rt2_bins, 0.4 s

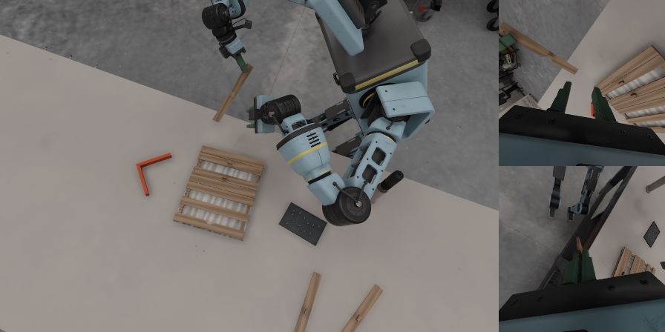R 471 -94 956, -43 33 -84, -26 85 46, 4. L 484 143 974, 34 -47 -82, 8 88 -47, 40. Base. Camera 610 707 1811, -10 -42 -90, -99 15 5

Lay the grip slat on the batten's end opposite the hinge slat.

0 137 174 138 207 166 142 255 142 98 127 136 91 68 163 128 128 128
